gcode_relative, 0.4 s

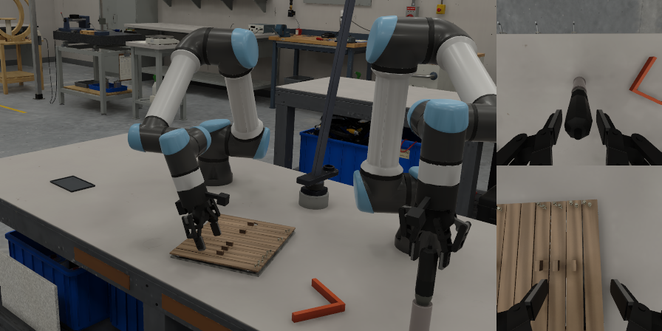R 550 48 64, -16 31 -94, 95 31 -6, 85. L 539 638 216, 0 1 -100, 0 -100 -1, 51. Camera 1555 1042 698, -72 -62 -29, -66 75 3

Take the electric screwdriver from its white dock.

T2 G91 G1 X0.2 Y0.1 Z-8.3
